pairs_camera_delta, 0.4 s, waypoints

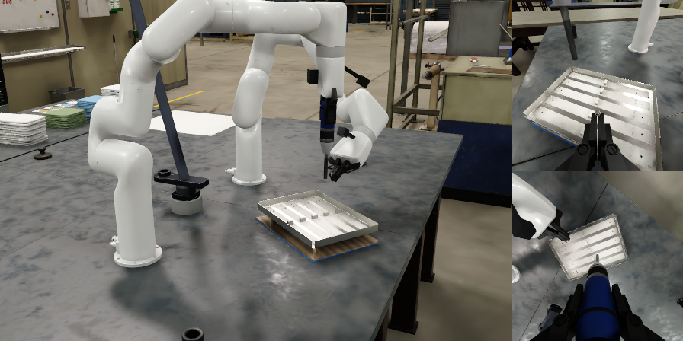R 191 -152 1421, 1 95 32, 12 31 -94, 38. L 241 7 1601, -57 68 -47, -76 -20 62, 1. Camera 1432, -1 -95 -32

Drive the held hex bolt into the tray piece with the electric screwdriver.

R: position x=+26 y=-35 z=+84 rotation rx=-0.3 ry=-18.8 rz=-6.5 grip=-36 | L: position x=+0 y=+0 z=+0 grip=-1
